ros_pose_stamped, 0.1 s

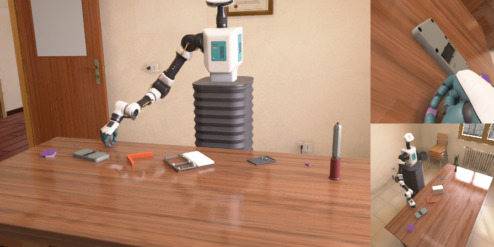R 430 -535 10, -2 -16 -99, 98 -19 1, 3, tips 18 33 107, 18 58 109, 7 43 70, -10 41 61, -21 40 56. Base. Camera 2220 583 653, -91 -34 -25, -34 94 -4
pose: {position: {x: 0.4305, y: -0.5354, z: 0.0097}, orientation: {x: 0.768, y: 0.635, z: -0.057, w: 0.055}}
gripper: {position: 0.0025}
thumb: {thumb_x: 0.0183, thumb_y: 0.0330, thumb_z: 0.1069}
index: {index_x: 0.0183, index_y: 0.0575, index_z: 0.1086}
middle: {middle_x: 0.0066, middle_y: 0.0434, middle_z: 0.0696}
ring: {ring_x: -0.0101, ring_y: 0.0413, ring_z: 0.0614}
little: {little_x: -0.0211, little_y: 0.0402, little_z: 0.0560}
base: {forward: 0.0000, left: 0.0000, turn_left: 0.000}

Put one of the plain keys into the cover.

pose: {position: {x: 0.4300, y: -0.5376, z: 0.0103}, orientation: {x: 0.746, y: 0.651, z: -0.103, w: 0.095}}
gripper: {position: 0.0005}
thumb: {thumb_x: 0.0173, thumb_y: 0.0340, thumb_z: 0.1059}
index: {index_x: 0.0189, index_y: 0.0542, index_z: 0.1065}
middle: {middle_x: 0.0065, middle_y: 0.0435, middle_z: 0.0699}
ring: {ring_x: -0.0101, ring_y: 0.0413, ring_z: 0.0613}
little: {little_x: -0.0206, little_y: 0.0402, little_z: 0.0562}
base: {forward: 0.0001, left: 0.0001, turn_left: 0.000}
